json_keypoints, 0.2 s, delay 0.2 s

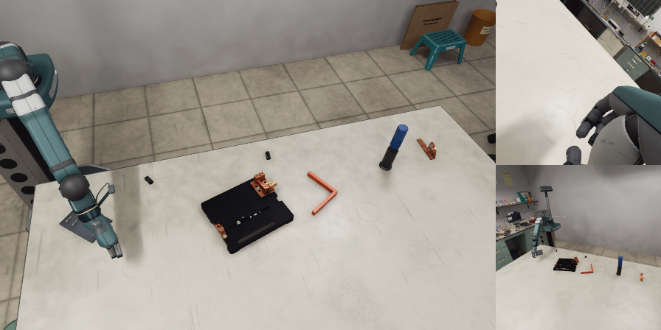R 339 -696 44, 6 -7 -100, 32 -94 9, 6, tips 18 32 107, 18 62 107, 7 43 74. Base. Camera 591 -1284 1047, 17 62 -76, 97 -26 0
{"arm": {"points": [332.5, -686.9, 163.3, 335.2, -683.6, 42.7, 343.3, -707.7, 44.9], "thumb": [18.1, 32.3, 106.5], "index": [18.1, 62.4, 107.4], "middle": [6.7, 43.5, 73.8]}, "base": [0.0, 0.0, 0.000]}

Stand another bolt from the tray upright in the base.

{"arm": {"points": [307.9, -588.4, 150.8, 296.7, -598.7, 31.0, 309.0, -620.8, 34.5], "thumb": [18.0, 32.4, 106.6], "index": [18.1, 62.3, 107.3], "middle": [6.6, 44.0, 73.2]}, "base": [-0.2, 0.0, 0.000]}
